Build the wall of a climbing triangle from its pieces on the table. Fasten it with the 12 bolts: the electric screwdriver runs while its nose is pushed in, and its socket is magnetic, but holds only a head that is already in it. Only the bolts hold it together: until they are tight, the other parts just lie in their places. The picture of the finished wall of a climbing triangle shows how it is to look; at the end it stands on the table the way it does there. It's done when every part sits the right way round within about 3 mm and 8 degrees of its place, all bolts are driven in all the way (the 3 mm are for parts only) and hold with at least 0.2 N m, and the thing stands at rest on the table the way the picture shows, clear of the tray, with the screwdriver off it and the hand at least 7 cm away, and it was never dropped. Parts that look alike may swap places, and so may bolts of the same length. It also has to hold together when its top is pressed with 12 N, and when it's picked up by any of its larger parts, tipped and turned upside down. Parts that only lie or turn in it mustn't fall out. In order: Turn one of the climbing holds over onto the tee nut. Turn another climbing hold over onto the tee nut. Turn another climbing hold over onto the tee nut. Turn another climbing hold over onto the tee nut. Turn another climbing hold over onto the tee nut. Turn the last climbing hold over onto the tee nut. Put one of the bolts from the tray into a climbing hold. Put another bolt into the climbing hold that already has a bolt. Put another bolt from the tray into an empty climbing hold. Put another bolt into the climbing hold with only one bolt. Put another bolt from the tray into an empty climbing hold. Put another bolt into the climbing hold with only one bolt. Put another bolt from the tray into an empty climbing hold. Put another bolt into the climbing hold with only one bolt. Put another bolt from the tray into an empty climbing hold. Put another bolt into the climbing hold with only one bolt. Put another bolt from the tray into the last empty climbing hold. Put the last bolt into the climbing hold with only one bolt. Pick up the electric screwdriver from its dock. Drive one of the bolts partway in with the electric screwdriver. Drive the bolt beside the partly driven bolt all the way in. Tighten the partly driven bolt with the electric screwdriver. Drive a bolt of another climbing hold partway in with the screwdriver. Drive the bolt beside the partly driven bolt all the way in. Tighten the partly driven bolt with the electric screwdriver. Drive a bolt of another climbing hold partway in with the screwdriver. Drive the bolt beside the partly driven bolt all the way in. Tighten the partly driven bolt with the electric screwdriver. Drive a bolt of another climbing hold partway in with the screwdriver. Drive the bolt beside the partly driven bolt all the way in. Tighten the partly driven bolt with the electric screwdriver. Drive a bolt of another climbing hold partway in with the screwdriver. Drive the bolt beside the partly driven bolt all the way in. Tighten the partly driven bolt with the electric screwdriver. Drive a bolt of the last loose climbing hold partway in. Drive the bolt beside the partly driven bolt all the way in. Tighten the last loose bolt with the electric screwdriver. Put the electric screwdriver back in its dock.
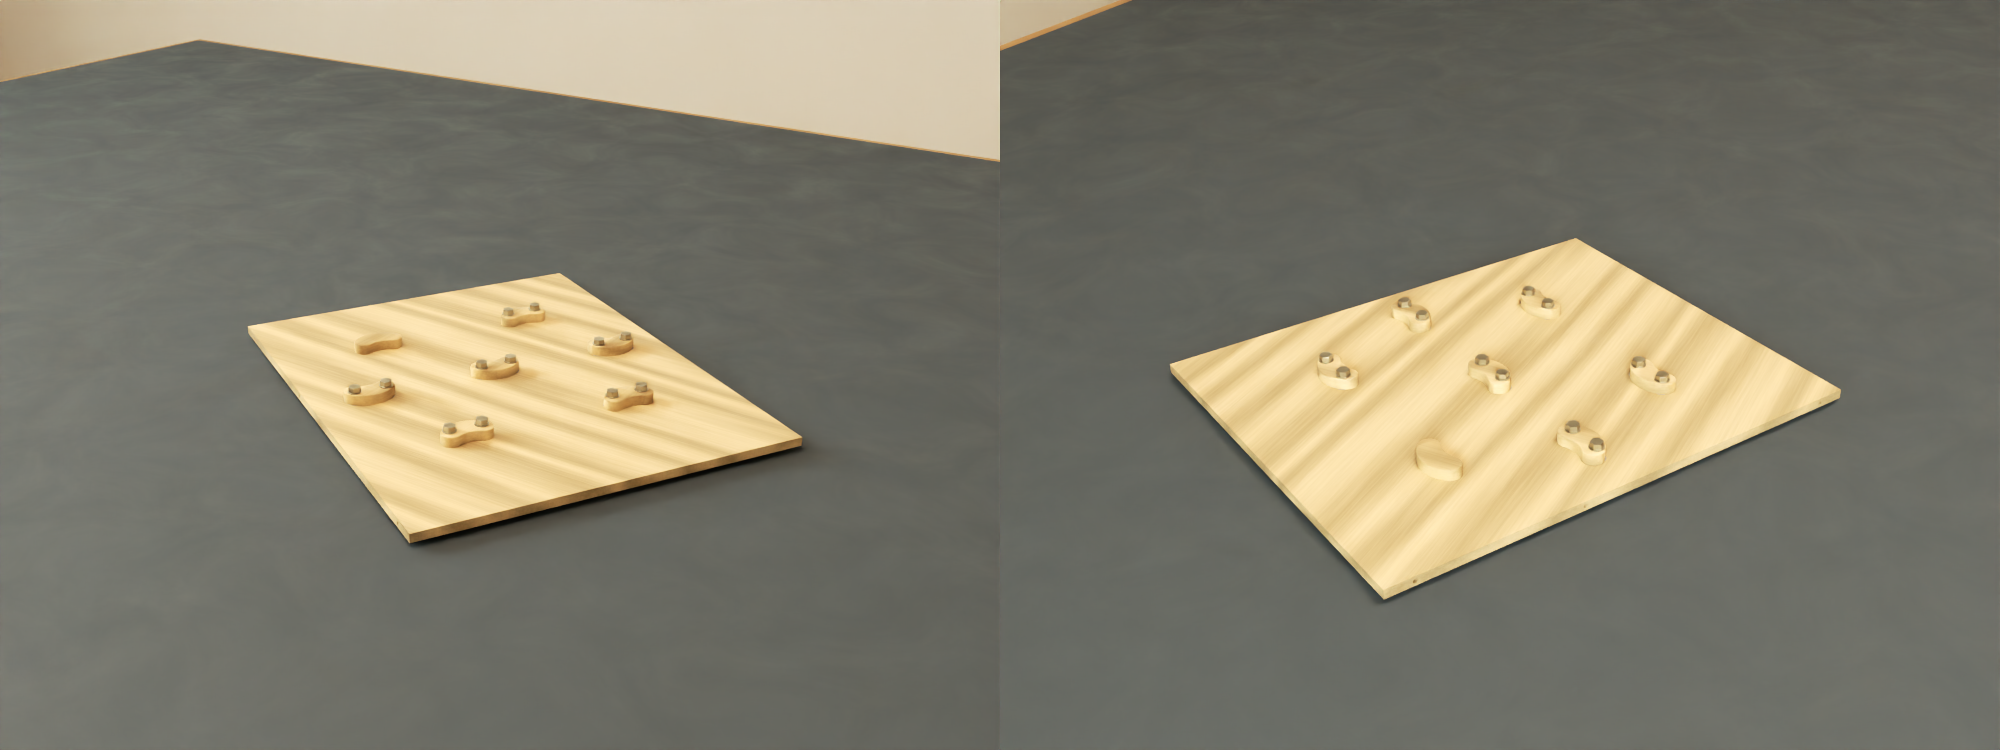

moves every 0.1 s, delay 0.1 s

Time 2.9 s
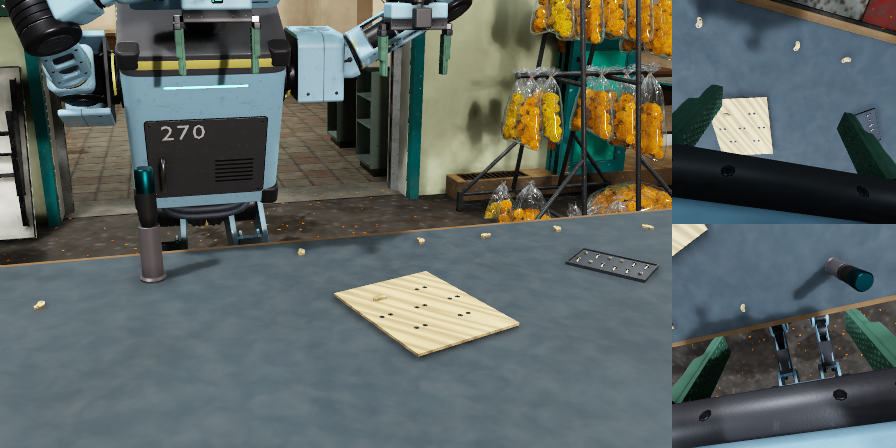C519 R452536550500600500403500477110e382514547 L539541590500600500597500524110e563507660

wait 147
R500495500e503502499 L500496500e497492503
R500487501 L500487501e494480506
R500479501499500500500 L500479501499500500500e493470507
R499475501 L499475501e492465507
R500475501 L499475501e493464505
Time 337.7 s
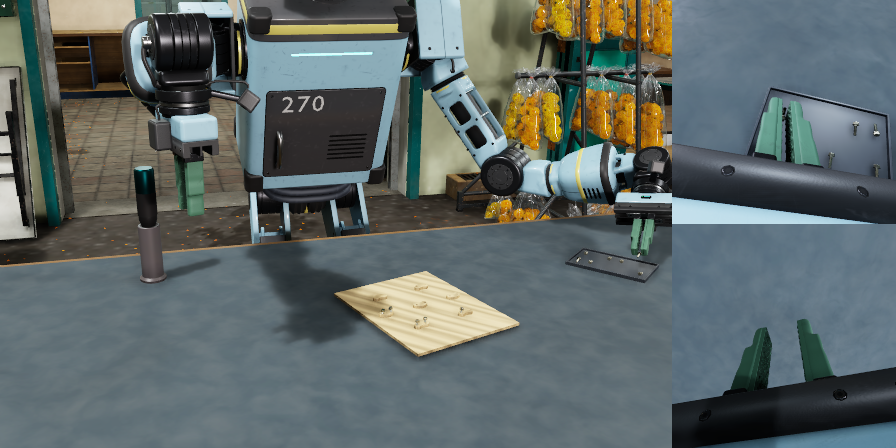C519 R452572473500600499549499413026e428537544 L639618551462556426420521557005e597602635

L466493481495521474500
L465493483495521475500
L465494483495522476500
L464495482495523476500
L464495481495523477500
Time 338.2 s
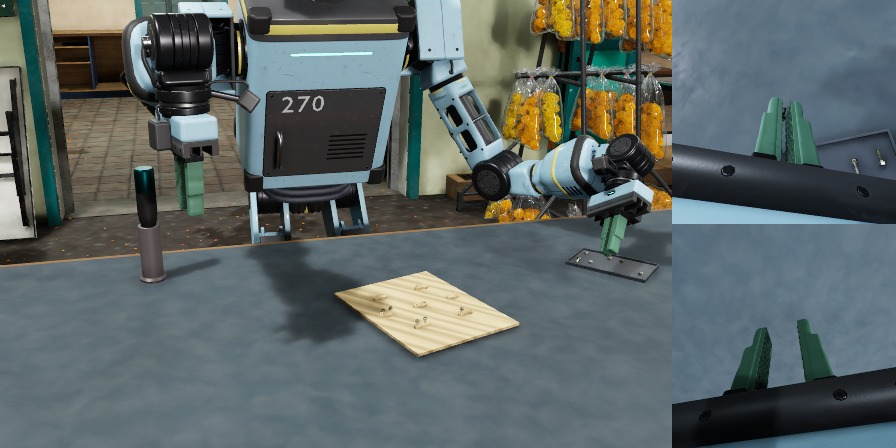C519 R452572473500600499549499413026e428537544 L622615543464566434462554575005e595603635

L464496481496523477500
L464498481496524478500
L464499480496525479500
L464500481497526479500
L464500481497527480500
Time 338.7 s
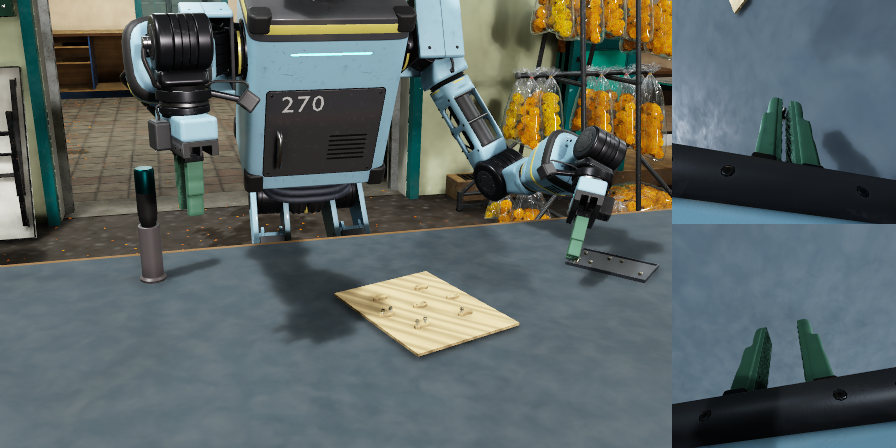C519 R452572473500600499549499413026e428537544 L602613532467576444523564573005e595601629

L464501481497527481500
L464501481497527482500
L464502481497528483500
L465503481497529483500
L465504482497529484500
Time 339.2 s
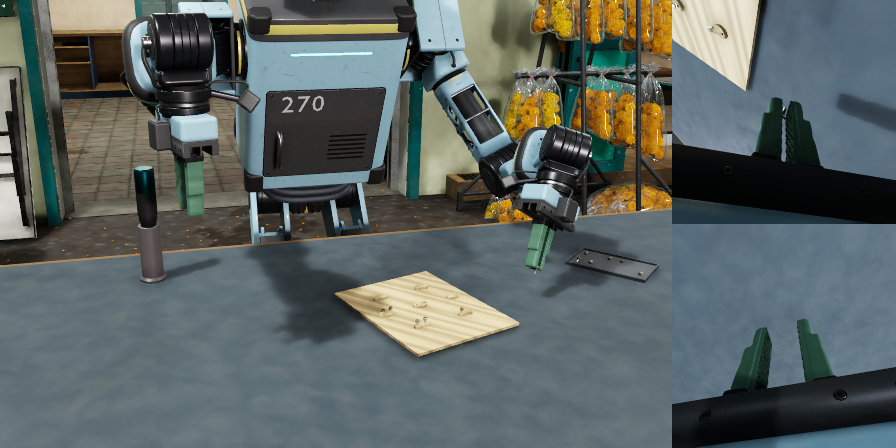C519 R452572473500600499549499413026e428537544 L582614522470585456576549543005e595595618

L465505483498529485500
L465505483498530486500
L466504483498529487500
L470504484499525489500
L477505488499520492500
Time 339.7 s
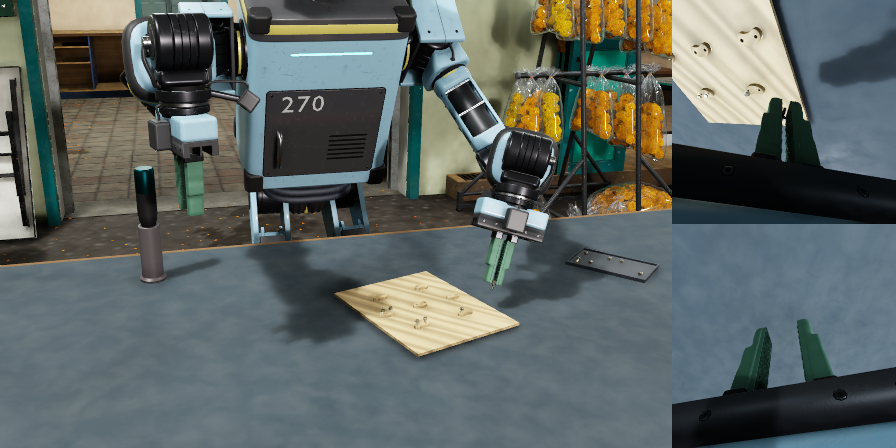C519 R452572473500600499549499413026e428537544 L561617511474592469596523486005e587586600

L484506492499514495500
L491507496499508497500
L496507498500504499500
L498507500
L499506500500500500500
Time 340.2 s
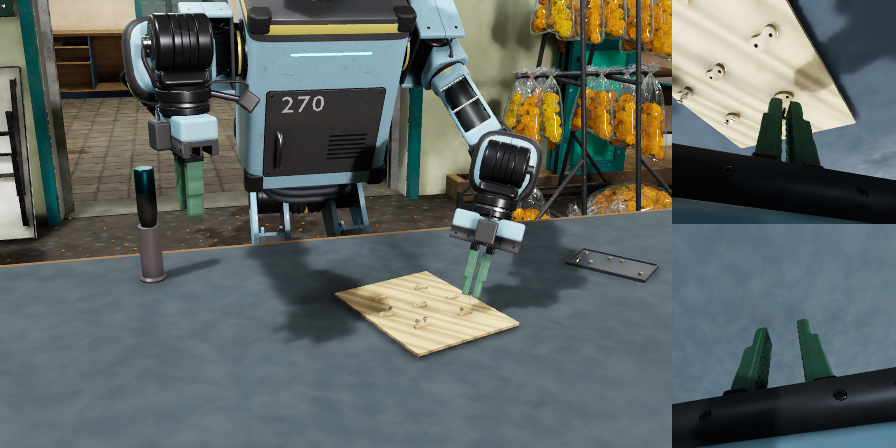C519 R452572473500600499549499413026e428537544 L555620508475593474593515467005e584584597

L500505500
hold
L500501500
hold
hold
hold
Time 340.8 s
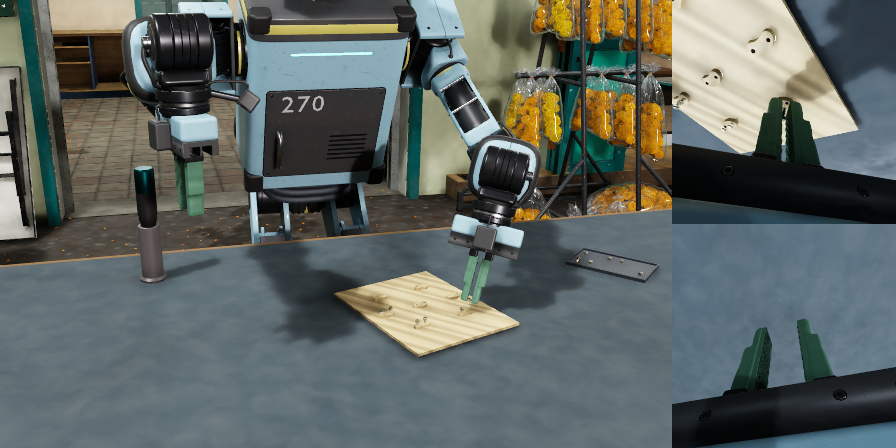C519 R452572473500600499549499413026e428537544 L555622508475593474593515467005e583584597

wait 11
L501501501
L501502501
L501503501
L500503501
L500503500
L500502500
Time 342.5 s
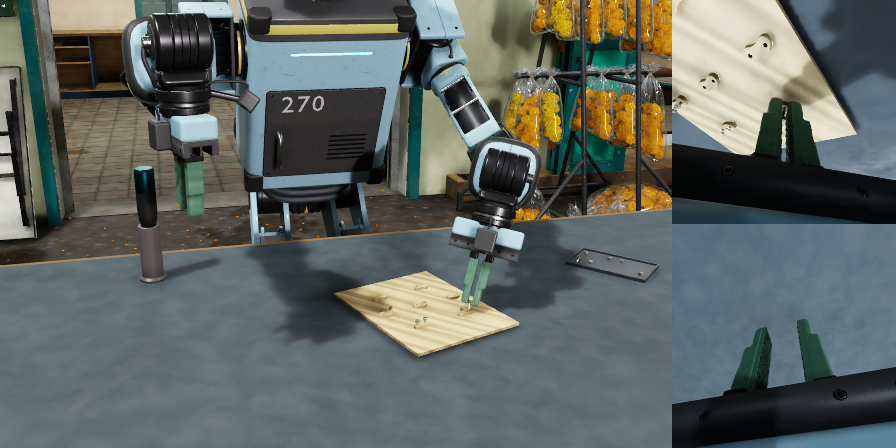C519 R452572473500600499549499413026e428537544 L555623509475593473593516467005e584585598

L499502500
L499503500
L500503499
L500502499
hold
